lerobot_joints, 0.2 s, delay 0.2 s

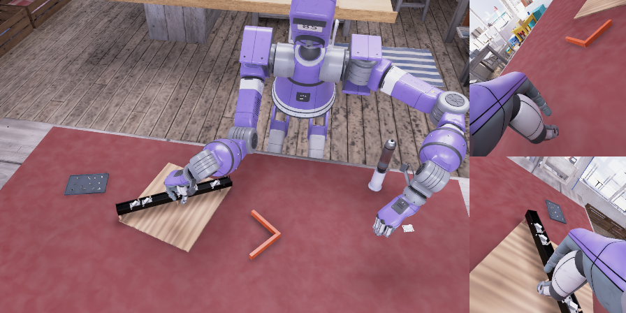R joints 80 -2 15 73 -55 -112 70, 577 -361 95, 0 0 -100, -25 -97 0, 9, tips 15 30 124, 15 64 125, 6 44 74, -10 40 66. L joints 113 64 -88 86 105 -51 -33, 578 289 103, 0 0 -100, -67 74 0, 9, tips 15 -29 125, 15 -64 126, 6 -43 74, -10 -40 66. Torso joints 353. Base. Camera 1332 -12 1082, -70 -15 -70, -20 98 -1
{"right_j1.pos": 80.2, "right_j2.pos": -1.7, "right_j3.pos": 14.7, "right_j4.pos": 73.3, "right_j5.pos": -54.7, "right_j6.pos": -112.5, "right_j7.pos": 70.0, "right_grip.pos": 10, "right_thumb_x.pos": 15.0, "right_thumb_y.pos": 29.6, "right_thumb_z.pos": 124.3, "right_index_x.pos": 15.3, "right_index_y.pos": 63.6, "right_index_z.pos": 125.4, "right_middle_x.pos": 6.2, "right_middle_y.pos": 44.0, "right_middle_z.pos": 74.2, "right_ring_x.pos": -9.9, "right_ring_y.pos": 40.2, "right_ring_z.pos": 66.0, "left_j1.pos": 112.6, "left_j2.pos": 63.6, "left_j3.pos": -87.9, "left_j4.pos": 86.0, "left_j5.pos": 105.5, "left_j6.pos": -50.8, "left_j7.pos": -32.9, "left_grip.pos": 10, "left_thumb_x.pos": 15.3, "left_thumb_y.pos": -29.3, "left_thumb_z.pos": 124.6, "left_index_x.pos": 15.1, "left_index_y.pos": -63.9, "left_index_z.pos": 125.5, "left_middle_x.pos": 6.3, "left_middle_y.pos": -43.4, "left_middle_z.pos": 74.2, "left_ring_x.pos": -10.0, "left_ring_y.pos": -40.1, "left_ring_z.pos": 65.9, "t1.pos": 353.2, "forward.pos": 0.0, "left.pos": 0.0, "turn_left.pos": 0.0}

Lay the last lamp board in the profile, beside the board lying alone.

{"right_j1.pos": 80.5, "right_j2.pos": -1.7, "right_j3.pos": 14.6, "right_j4.pos": 73.6, "right_j5.pos": -54.8, "right_j6.pos": -112.8, "right_j7.pos": 69.7, "right_grip.pos": 9, "right_thumb_x.pos": 15.4, "right_thumb_y.pos": 29.6, "right_thumb_z.pos": 124.1, "right_index_x.pos": 14.9, "right_index_y.pos": 63.0, "right_index_z.pos": 125.6, "right_middle_x.pos": 6.1, "right_middle_y.pos": 43.2, "right_middle_z.pos": 73.9, "right_ring_x.pos": -10.0, "right_ring_y.pos": 40.3, "right_ring_z.pos": 65.5, "left_j1.pos": 110.9, "left_j2.pos": 64.3, "left_j3.pos": -85.6, "left_j4.pos": 74.3, "left_j5.pos": 122.4, "left_j6.pos": -69.9, "left_j7.pos": -73.5, "left_grip.pos": 10, "left_thumb_x.pos": 15.2, "left_thumb_y.pos": -29.4, "left_thumb_z.pos": 124.6, "left_index_x.pos": 14.7, "left_index_y.pos": -63.8, "left_index_z.pos": 125.4, "left_middle_x.pos": 6.3, "left_middle_y.pos": -43.5, "left_middle_z.pos": 74.4, "left_ring_x.pos": -10.0, "left_ring_y.pos": -40.2, "left_ring_z.pos": 66.2, "t1.pos": 350.2, "forward.pos": -0.1, "left.pos": 0.2, "turn_left.pos": 0.0}
